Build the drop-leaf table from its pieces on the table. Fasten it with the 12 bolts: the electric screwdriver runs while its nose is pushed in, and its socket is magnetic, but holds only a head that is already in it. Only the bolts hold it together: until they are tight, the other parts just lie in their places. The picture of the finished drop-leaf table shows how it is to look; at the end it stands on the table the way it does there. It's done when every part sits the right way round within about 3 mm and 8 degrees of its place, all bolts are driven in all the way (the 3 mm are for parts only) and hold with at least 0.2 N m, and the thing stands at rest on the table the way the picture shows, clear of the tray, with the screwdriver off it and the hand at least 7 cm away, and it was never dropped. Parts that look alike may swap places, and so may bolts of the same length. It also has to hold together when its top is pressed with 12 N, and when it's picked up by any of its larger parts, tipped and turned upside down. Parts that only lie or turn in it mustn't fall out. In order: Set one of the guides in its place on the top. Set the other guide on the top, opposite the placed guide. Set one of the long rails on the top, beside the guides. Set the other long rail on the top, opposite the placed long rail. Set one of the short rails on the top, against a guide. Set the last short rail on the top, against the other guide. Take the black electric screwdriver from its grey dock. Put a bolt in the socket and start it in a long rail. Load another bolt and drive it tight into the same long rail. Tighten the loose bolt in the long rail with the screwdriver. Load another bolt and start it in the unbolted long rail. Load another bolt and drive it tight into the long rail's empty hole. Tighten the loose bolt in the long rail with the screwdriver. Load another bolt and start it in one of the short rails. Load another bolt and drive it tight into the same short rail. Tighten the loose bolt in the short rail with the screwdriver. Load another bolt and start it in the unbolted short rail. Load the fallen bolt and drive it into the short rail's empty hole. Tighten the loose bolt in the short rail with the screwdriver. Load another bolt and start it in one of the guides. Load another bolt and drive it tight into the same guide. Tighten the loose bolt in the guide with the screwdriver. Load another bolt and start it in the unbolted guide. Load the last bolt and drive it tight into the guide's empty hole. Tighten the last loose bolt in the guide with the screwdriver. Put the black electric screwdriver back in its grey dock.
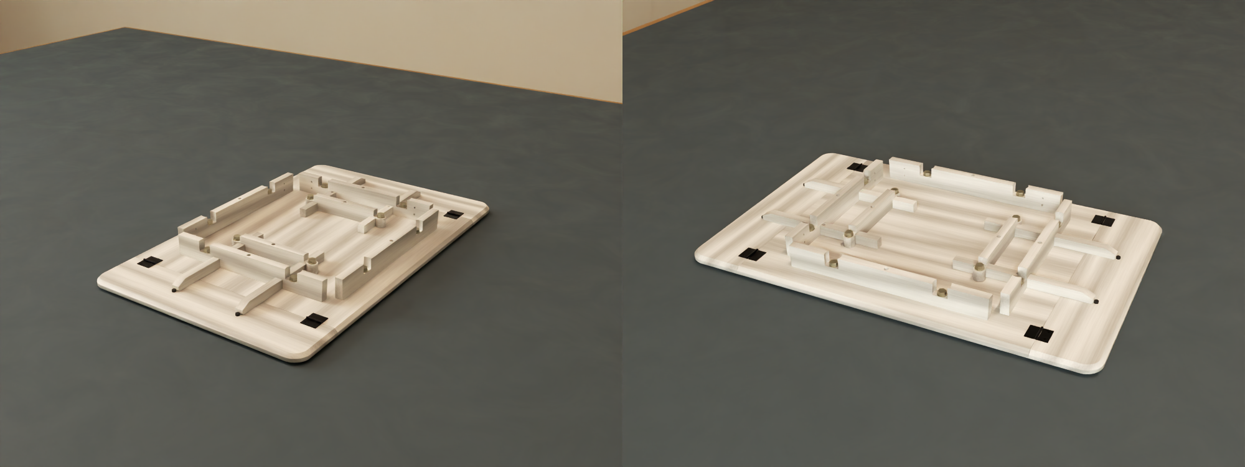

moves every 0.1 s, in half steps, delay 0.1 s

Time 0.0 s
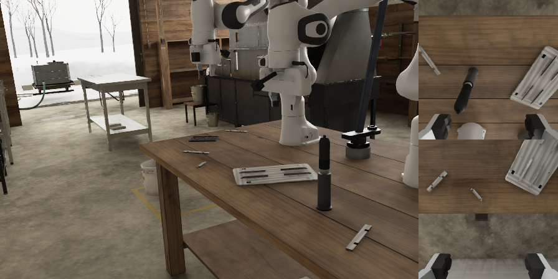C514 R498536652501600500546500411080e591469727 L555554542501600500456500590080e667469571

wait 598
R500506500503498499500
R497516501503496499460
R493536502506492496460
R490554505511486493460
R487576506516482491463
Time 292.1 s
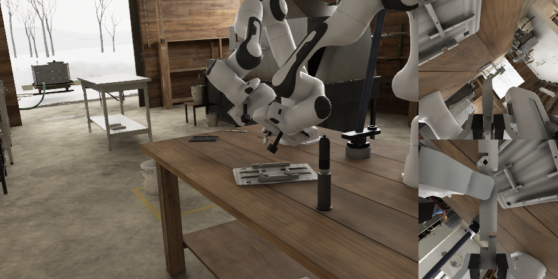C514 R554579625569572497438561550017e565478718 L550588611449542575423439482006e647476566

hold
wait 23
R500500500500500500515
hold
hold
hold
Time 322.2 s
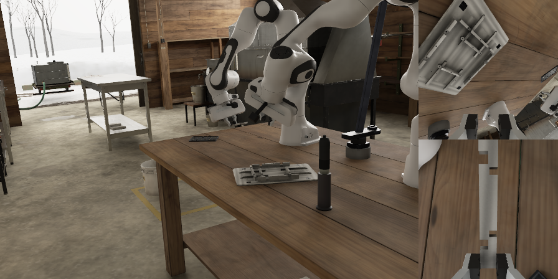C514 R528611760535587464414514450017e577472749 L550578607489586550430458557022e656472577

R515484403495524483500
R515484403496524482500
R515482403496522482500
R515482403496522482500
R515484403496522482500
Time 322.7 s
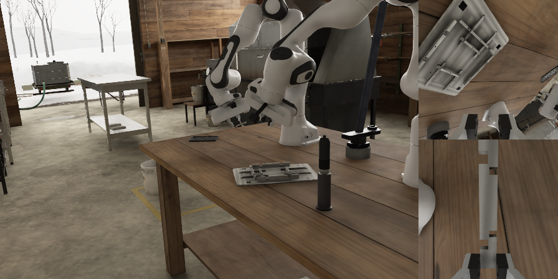C514 R532607734540580455409528470017e581470739 L550579607489586549430458557022e655472577

R515484403497522480500
R516482406499520480500
R516480404499520480500e515498465
R517480402497520480500
R519482403498520478500
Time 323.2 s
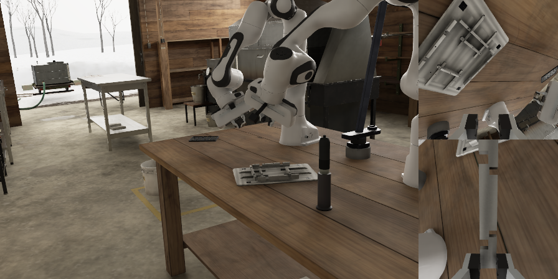C514 R536602708544573447411545488017e586469730 L550579607489586549430458557022e655472577

R522482401499520478500
R522480401499520478500
R522478401498520478500
R522478401498518478500
R523480402499518478500
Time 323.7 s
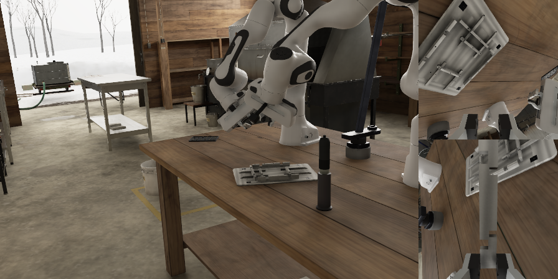C514 R542597682547563439422562504017e589469724 L550579607489586549430458557022e655472577

R523482402500516477500
R525482403500516477500
R527480403500516477500
R527480403499516478500
R528480406499514478500
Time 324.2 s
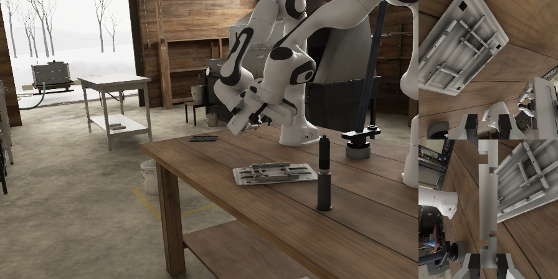C514 R549592656551554433439577516017e589470722 L550579607489586549430458557022e655472577

R530480407500514477500
R531482409500514477500
R527484416499512478500
R523486427500510483500e457510506
R515490448500508487500
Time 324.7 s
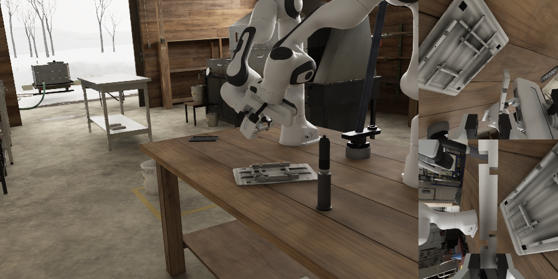C514 R557588633553544428459588524017e582471721 L550579607489586549430458557022e655472577

R510492467498506493500
R504496482499502497500
hold
hold
hold
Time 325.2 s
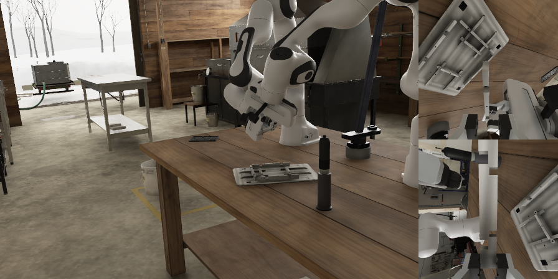C514 R560586624553541426466590525017e576473722 L550579607489586549430458557022e655472577

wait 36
L500502500
L499504502
L499508504
L497512508
L498518510
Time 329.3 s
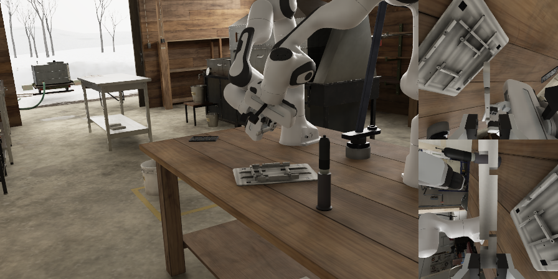C514 R560586624553541426466590525017e576473722 L550579607489586549430458557022e655472577

L498524512
L496524511501500503500
L496522511
L497518508
L498512506500498500500
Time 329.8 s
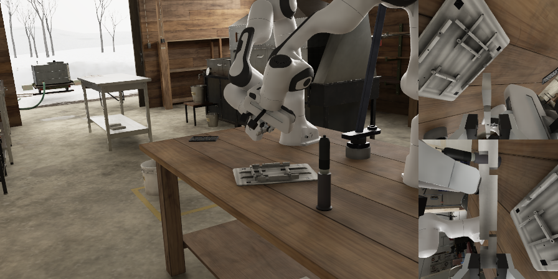C514 R560586624553541426466590525017e576473722 L549585610488586550430457557022e650474577

L499508504
hold
hold
L500498500500500500478
hold
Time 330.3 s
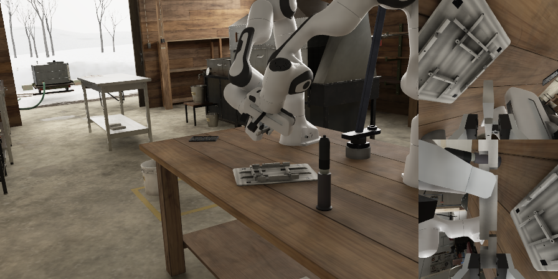C514 R560586625553541426466590525017e576473722 L549587611488586550430457556022e649474577

hold
hold
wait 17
R500500500500500500515
hold
hold
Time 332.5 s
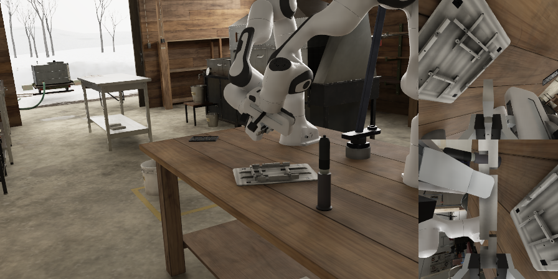C514 R560586624553541426466590525017e576473722 L549587611488586550430457556006e649474577

hold
hold
hold
R499498502
R496496505
R492496510
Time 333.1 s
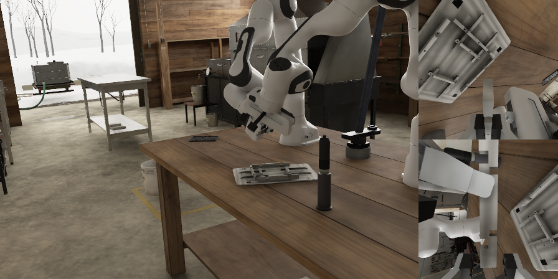C514 R560586625553541426466590525032e577473722 L549587611488586550430457556006e649474577

R487490519
R481486527
R475482538499498504500
R470484546497496508478
R467492556495490519500
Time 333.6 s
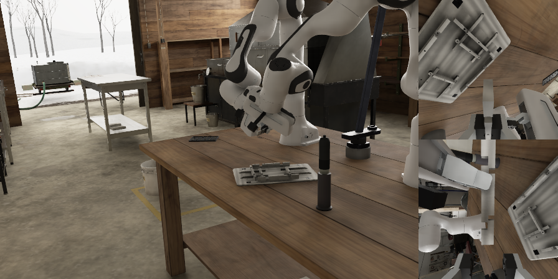C514 R555582632553542426464590525032e585471721 L549587611488586550430457556006e649474577

R464504563490482533500 L500502500500502500500
R460514573485474546500 L504504501494508504500
R456522584484468554500 L510508502490518509500
R455526588485464558500 L519516507482534515500
R455528588484460560500 L525526507473550520500
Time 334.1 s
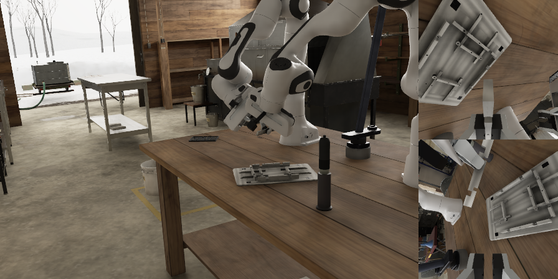C514 R544585651549553431429571504009e592470720 L550588611488588547438457565006e649474578

R455528588485456558500 L531530514468562522500
R454526590487456557500 L534532512464570523500
R454526590488454555500 L536534513463574520500
R454526590488452555500 L536536513464576517500
R454526590489450553500 L536534513466578511500
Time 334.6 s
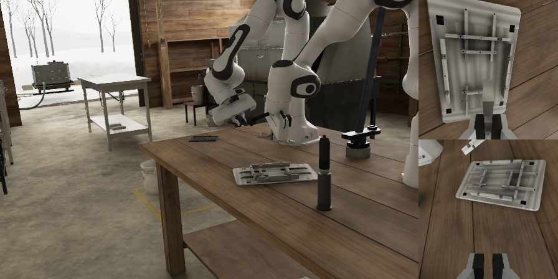C514 R532592675543568440410523462009e590469723 L559597614493597523498477597006e650474580

R456526590491448552500 L536532513467578507500
R457528588494446551500 L536534511467578503500
R457528588495444549500 L536536513468578499500
R454528590496442545500 L536534513470580495500
R454528590497442544500 L536532511469580491500
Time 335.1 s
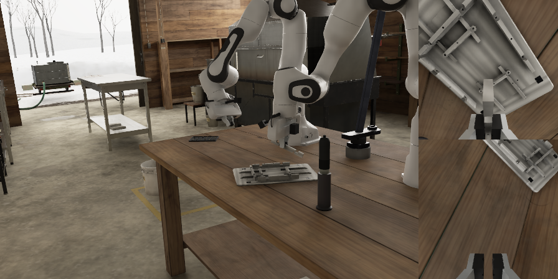C514 R521599699534581452440480423009e585470729 L568606618497600497567505574006e647476583

R454528590497440544500 L536532513469578486500
R454526590499438542500 L534534512470574483500
R453526592501436539500 L530536511475564482500
R454526590501436537500e470510542 L523536506480550484500
R454526590504436536500 L513538505489532490500
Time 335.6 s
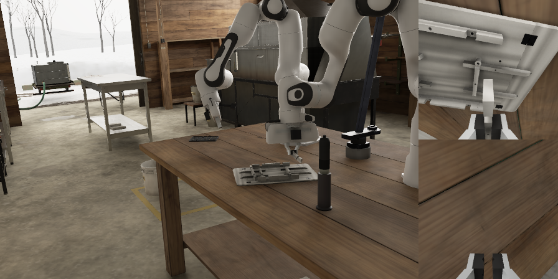C514 R509606723525591467502465406009e577471737 L577615620499596472599504513006e642479587

R452524589505434534500 L506542500493516495500
R452526589506432530500 L504542501
R454526590507432528500 L501536503500502500500
R451526591509432527500 L502524501
R451526591510432525500 L501514498
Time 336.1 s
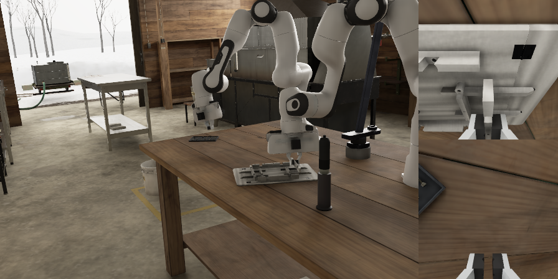C514 R496613748514597482565478428009e569475749 L579625621500595468600501502006e634484591

R453528587511432521500e472528554 L500506500
R456528584514434520500
R463532572512444515500
R469536555510456512500
R480538535508472507500
